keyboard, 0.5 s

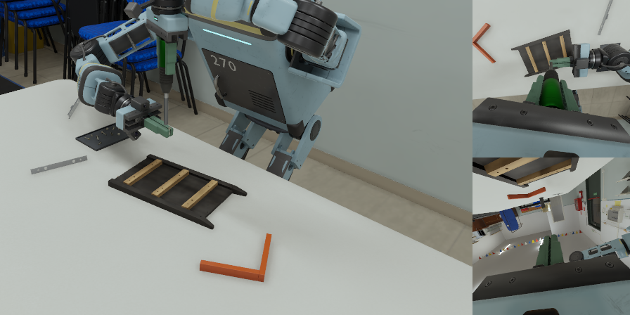R -125 551 1059, 78 9 -61, 62 0 79, 2. L -126 383 1050, 0 100 0, -52 0 85, 31. Base. Camera 1461, 4 50 87, 100 -8 0

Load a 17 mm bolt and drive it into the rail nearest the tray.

R> x2 L> d8 f6 w3 x31
